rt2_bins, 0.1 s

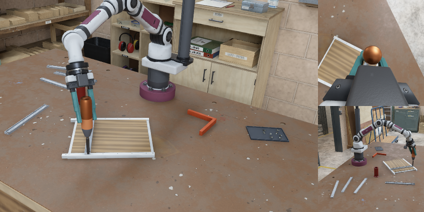R 570 81 154, 23 40 -88, 87 -50 0, 37. Camera 1260 739 690, -77 -44 -46, -52 85 6

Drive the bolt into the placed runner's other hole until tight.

0 128 128 128 128 128 128 255
